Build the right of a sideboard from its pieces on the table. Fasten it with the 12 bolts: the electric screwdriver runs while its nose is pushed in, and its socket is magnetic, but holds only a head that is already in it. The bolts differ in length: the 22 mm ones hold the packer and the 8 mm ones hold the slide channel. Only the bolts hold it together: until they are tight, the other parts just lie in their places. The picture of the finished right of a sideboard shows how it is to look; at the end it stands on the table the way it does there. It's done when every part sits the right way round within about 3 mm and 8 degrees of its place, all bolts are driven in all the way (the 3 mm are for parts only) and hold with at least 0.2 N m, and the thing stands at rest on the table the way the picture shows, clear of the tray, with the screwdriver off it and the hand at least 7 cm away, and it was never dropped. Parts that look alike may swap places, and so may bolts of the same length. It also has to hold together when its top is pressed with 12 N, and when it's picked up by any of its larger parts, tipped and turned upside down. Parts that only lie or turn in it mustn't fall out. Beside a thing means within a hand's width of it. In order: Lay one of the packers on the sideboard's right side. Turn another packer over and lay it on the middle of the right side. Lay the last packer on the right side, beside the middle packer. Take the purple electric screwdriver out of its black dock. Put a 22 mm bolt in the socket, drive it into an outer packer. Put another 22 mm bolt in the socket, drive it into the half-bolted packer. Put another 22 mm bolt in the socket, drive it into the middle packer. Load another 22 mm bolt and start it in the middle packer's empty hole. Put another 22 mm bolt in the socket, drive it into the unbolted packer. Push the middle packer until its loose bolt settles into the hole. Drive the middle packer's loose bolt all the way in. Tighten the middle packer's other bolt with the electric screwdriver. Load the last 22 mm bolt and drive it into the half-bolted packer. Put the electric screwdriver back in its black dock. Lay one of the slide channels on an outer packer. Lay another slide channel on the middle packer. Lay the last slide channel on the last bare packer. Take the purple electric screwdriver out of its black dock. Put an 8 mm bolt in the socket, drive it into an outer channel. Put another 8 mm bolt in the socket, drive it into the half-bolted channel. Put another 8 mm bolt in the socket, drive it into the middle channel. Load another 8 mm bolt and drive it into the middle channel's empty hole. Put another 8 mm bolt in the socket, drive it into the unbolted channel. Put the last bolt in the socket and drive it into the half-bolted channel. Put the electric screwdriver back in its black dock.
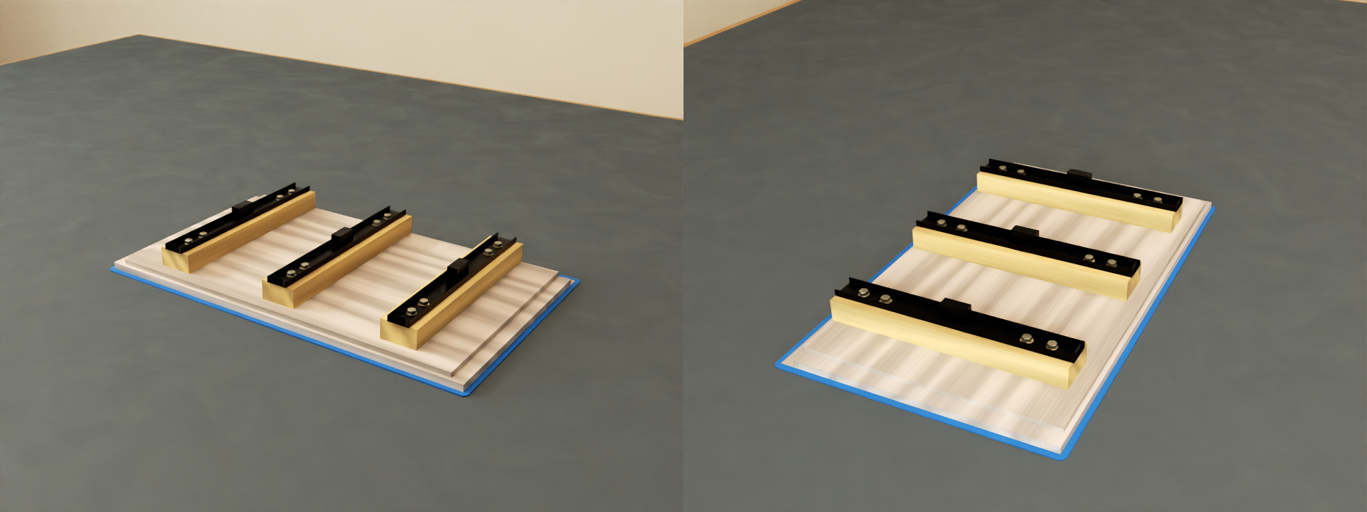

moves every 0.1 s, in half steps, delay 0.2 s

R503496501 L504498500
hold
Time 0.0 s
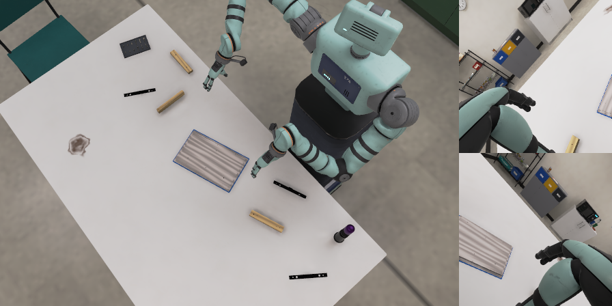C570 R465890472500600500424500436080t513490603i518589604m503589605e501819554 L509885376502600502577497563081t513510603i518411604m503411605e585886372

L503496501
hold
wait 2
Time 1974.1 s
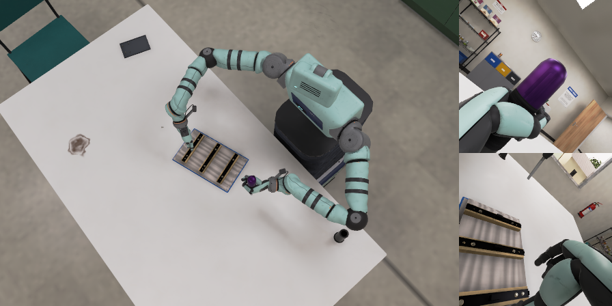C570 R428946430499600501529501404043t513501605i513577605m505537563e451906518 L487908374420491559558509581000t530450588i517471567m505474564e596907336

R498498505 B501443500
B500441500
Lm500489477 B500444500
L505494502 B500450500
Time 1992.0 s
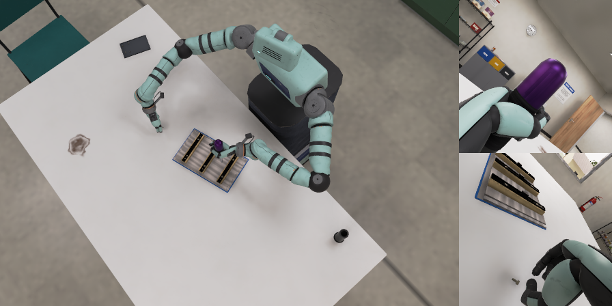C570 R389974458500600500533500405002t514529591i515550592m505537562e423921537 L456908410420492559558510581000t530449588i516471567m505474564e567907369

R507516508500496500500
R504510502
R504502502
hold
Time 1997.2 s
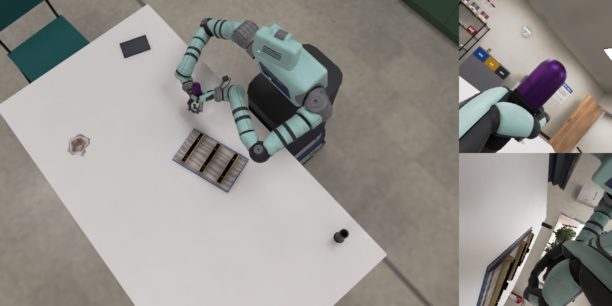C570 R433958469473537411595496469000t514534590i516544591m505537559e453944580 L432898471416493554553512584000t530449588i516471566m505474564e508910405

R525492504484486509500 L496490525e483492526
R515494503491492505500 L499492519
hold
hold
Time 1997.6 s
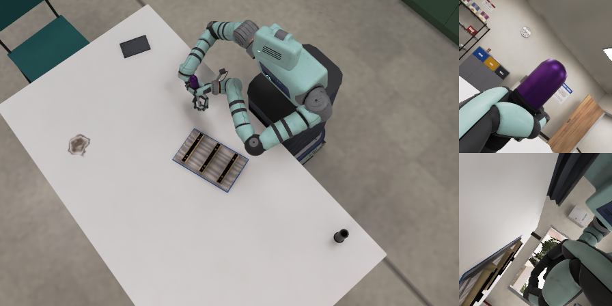C570 R439956471482522404598500481000t515534590i516544591m505537559e458948580 L430897478416492553552512585000t530449588i516471566m505474564e504909410

hold
L504496500497500499500
hold
hold
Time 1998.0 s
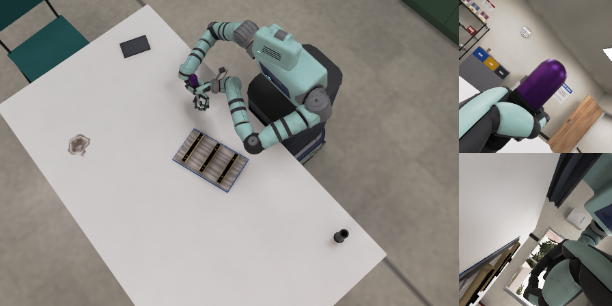C570 R439956471482521404598500482000t515534590i516544591m505537559e458948580 L430897478416493553552512585000t530449588i516471566m505474564e504909410

hold
Li501492476
hold
Lm500487480
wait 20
Lt499489494
Lm499487481
hold
Lt499489493
hold
Lm500487481
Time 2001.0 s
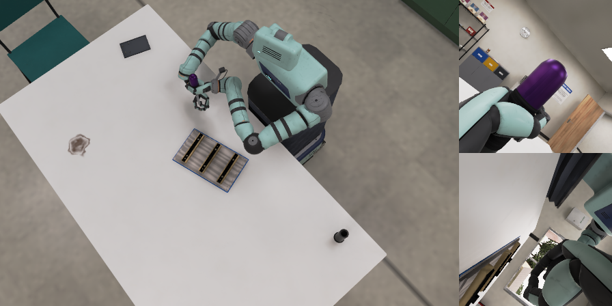C570 R439956471482521404598500482000t515534590i516544591m505537559e458948580 L430897478416493553552513584000t530449588i516471566m505474564e504909410

hold
hold
hold
Lm501487481
hold
hold
hold
hold
hold
hold
Lt498489493
hold
hold
hold
Lm500487481
hold
hold
hold
hold
hold
hold
hold
Lm499487481
hold
hold
hold
hold
Lm500487481
hold
hold
Lm501487481
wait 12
Lm500487480
hold
hold
hold
hold
hold
hold
hold
hold
hold
Lm499487481
hold
hold
hold
hold
Lm500487481
hold
hold
Lm501487481
hold
hold
hold
hold
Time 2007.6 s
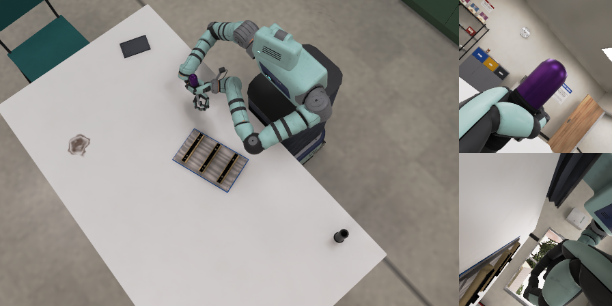C570 R439956471482521404598500482000t515534590i516544591m505537559e458948580 L430897478416493553552513584000t530449588i516471566m505474564e504909410

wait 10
Lm500487480
hold
L503498498500498500500
L504504495503492501500
L505514493504486502500
L505524488505480504500
L506532485506476506500
L506534485507474508500
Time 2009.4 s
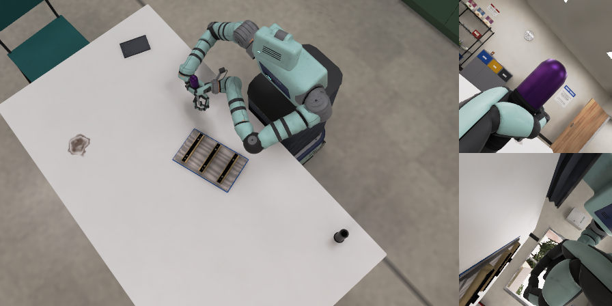C570 R439956471482521404598500482000t515534590i516544591m505537559e458948580 L430899477413491548547512588000t530449588i516471566m505474564e504911412

L506532490506476506500e494522531
L506524494504484502500
L503516498
L503510501m499487481
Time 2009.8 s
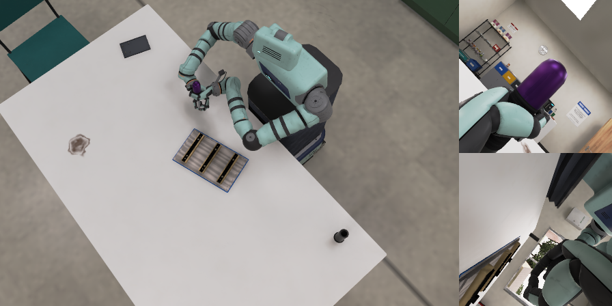C570 R439956471482521404598500482000t515534590i516544591m505537559e458948580 L431908473406484530529509595000t530449588i516471566m505474564e503917419

L503506498
L503500498500498500500
Lm500487481
hold
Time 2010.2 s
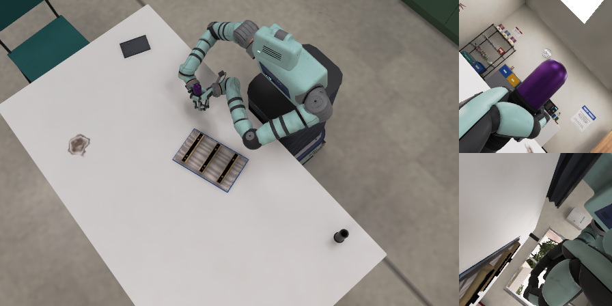C570 R439956471482522404598500482000t515534590i516544591m505537559e458948580 L431911473405483528527509596000t530449588i516471566m504474564e503919419

hold
hold
hold
hold
Lm501487481
hold
hold
hold
hold
hold
Lm500487481
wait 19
Lm499487481
hold
hold
Lm500487481
hold
